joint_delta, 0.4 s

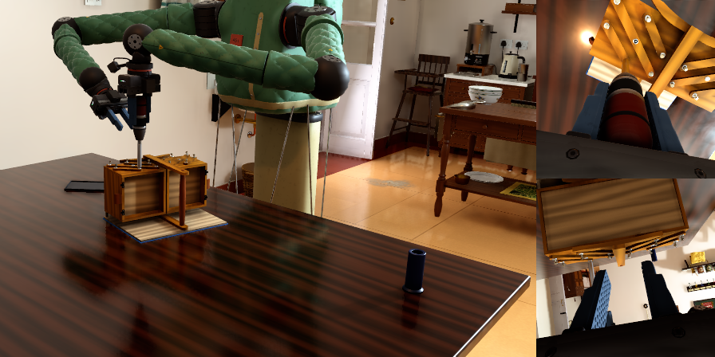R joints 79 53 -99 117 -71 27 140, 673 -46 238, 8 83 -56, -99 10 0, 33. L joints 75 40 -73 101 80 -98 149, 797 154 301, 1 -1 -100, -100 0 -1, 35. Torso joints 757. Camera 1955 1449 631, -78 -57 -27, -60 80 5

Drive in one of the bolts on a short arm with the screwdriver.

L498499498499499500500490
